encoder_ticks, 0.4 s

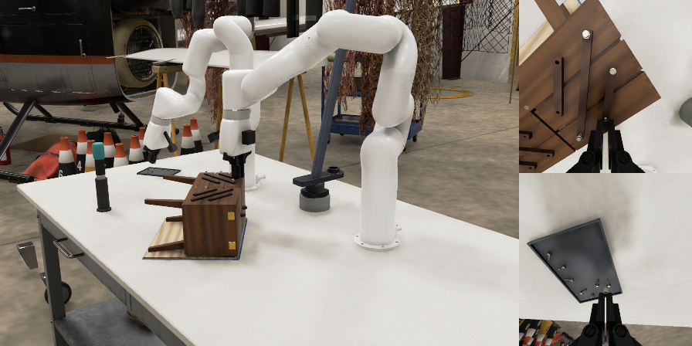R joints -24 -2 -41 157 -2 6 11, 240 -695 72, 15 -28 -95, 95 29 7, 2. L joints 60 -10 -6 135 -1 55 159, 300 6 184, 0 0 -100, -97 -24 0, 6. Camera 1191 1366 635, -56 -78 -27, -81 58 -2
1778,2029,1584,3833,2026,2114,2171,2,2731,1936,1975,3586,2031,2669,3853,6

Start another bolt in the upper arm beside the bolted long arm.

1753,1998,1594,3832,1956,2141,2219,0,2730,1940,1976,3586,2032,2667,3852,0
